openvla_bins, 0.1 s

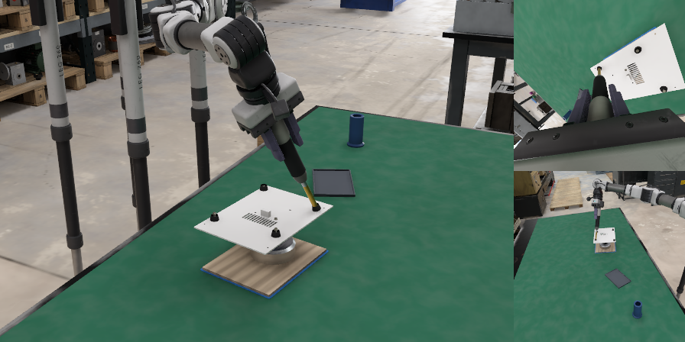R 53 -44 1150, 36 70 62, -75 61 -25, 34. Base. Camera 670, -1 -92 -40

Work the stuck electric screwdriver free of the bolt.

129 127 128 125 127 131 1 128 128 128
